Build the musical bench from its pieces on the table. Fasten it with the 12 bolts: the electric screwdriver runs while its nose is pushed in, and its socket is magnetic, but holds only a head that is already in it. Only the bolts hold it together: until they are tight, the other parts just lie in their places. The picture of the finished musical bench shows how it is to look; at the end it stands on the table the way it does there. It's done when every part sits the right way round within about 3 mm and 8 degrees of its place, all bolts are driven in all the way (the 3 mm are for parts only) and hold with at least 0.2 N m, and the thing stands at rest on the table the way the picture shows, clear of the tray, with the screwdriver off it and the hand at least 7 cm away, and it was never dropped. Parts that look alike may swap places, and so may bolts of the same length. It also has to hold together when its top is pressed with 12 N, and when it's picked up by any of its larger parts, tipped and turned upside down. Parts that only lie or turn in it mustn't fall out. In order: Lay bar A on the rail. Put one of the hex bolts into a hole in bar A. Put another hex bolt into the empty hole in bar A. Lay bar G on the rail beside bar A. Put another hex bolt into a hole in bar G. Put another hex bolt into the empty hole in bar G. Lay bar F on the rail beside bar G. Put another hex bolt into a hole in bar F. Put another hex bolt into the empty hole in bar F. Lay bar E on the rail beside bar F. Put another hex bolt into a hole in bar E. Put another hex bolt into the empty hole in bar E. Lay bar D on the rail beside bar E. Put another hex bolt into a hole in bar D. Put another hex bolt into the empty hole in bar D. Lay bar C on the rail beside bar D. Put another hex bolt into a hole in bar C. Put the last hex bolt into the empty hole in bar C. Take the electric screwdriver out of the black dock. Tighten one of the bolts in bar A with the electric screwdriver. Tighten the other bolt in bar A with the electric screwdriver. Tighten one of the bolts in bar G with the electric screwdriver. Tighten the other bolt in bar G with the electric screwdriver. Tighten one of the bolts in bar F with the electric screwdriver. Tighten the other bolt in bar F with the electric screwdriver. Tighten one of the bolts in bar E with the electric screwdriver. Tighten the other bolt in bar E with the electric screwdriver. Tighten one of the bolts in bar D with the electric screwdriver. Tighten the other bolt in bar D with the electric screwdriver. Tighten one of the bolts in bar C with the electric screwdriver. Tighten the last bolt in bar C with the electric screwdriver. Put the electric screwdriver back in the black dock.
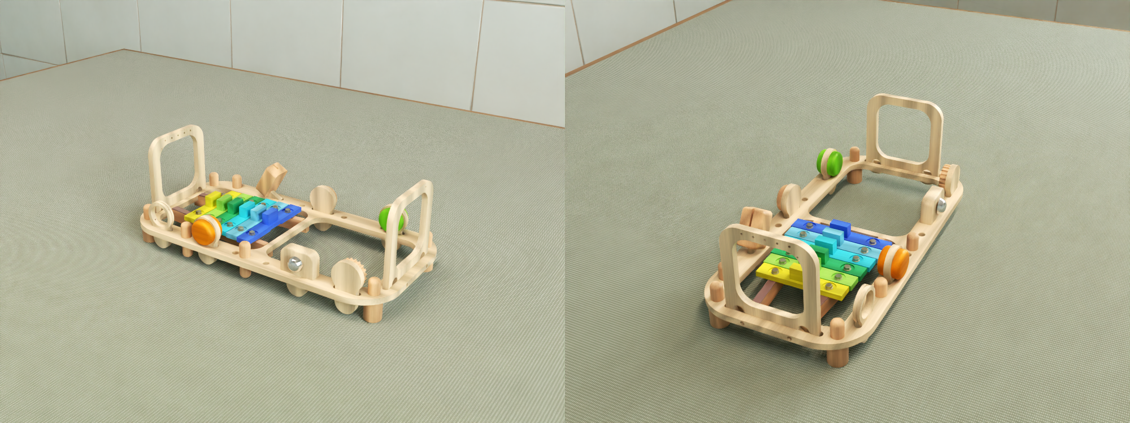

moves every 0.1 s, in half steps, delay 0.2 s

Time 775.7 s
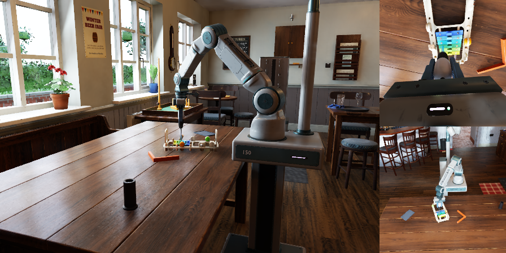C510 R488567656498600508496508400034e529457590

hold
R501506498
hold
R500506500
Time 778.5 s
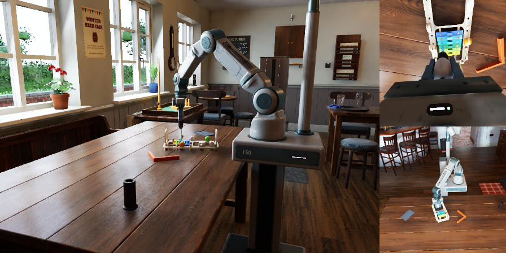C510 R488568659500600499496499400034e528461596

R500510500
hold
hold
hold
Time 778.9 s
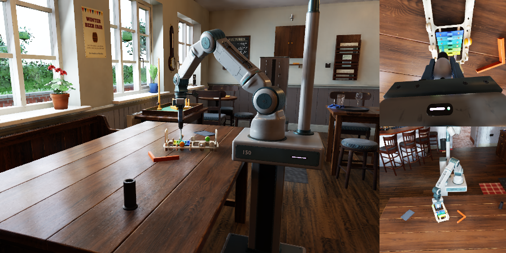C510 R488568659500600499496499400034e528462596

R500510500
hold
R502510501
R502510501
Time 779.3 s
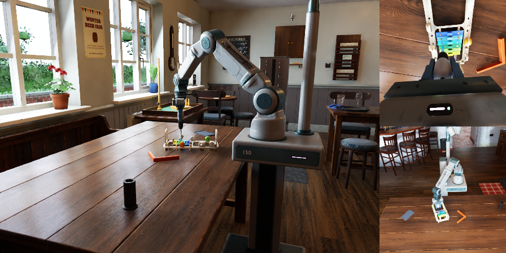C510 R488569659501600499496499400034e528462596

hold
R500510500
hold
hold
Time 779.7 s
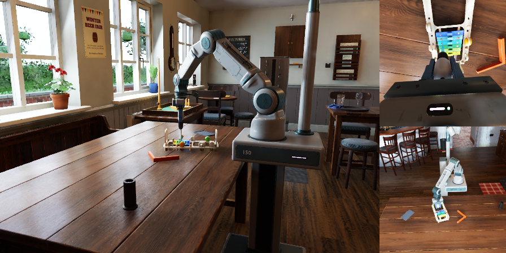C510 R488569659500600499496499400034e528462597

hold
hold
hold
R501508498
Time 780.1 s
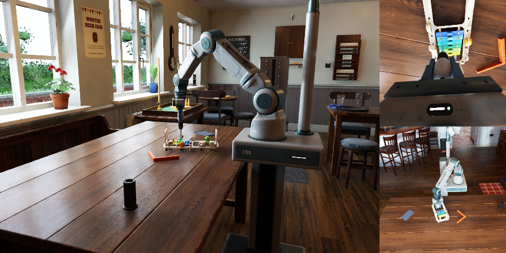C510 R488569659501600499496499400034e528462596

hold
hold
R500510500
hold
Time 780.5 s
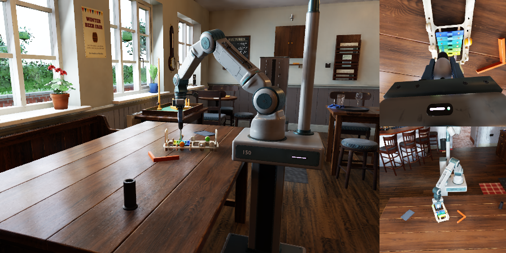C510 R488569659501600499496499400034e528462596

hold
hold
hold
hold
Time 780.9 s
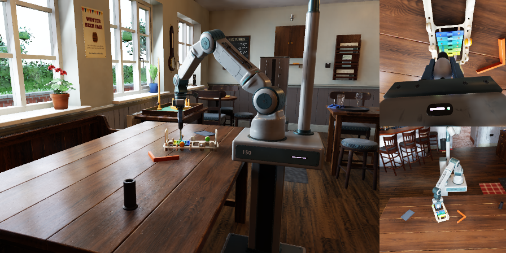C510 R488569659501600499496499400034e528462596

hold
hold
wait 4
R500504500
R498500499
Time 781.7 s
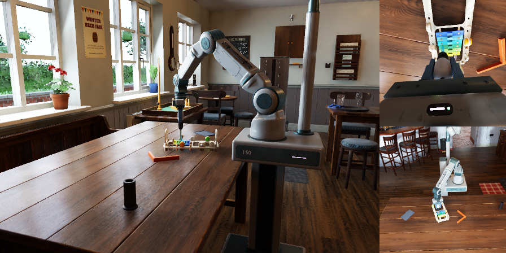C510 R488569659501600499496499400034e528462596

R499498497503500499500
R500498494504500500500
R501498487511500500500
R500498478517500500500
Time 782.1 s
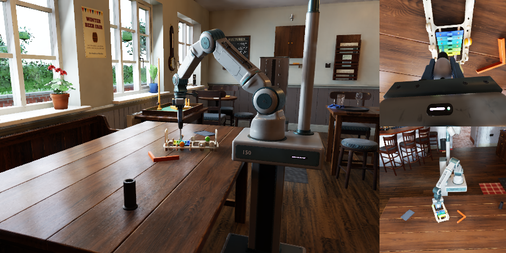C510 R488568659501600500496500400034e528462596

R499500470527500497500
R499504463531500497500
R499506459535500498500
R499508457533500498500
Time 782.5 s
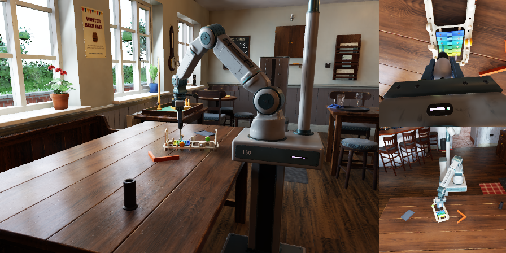C510 R488569653502598521496521402034e526456582

R498506465525500497500
R500504477516500498500
R499498491509500499500
R500492496
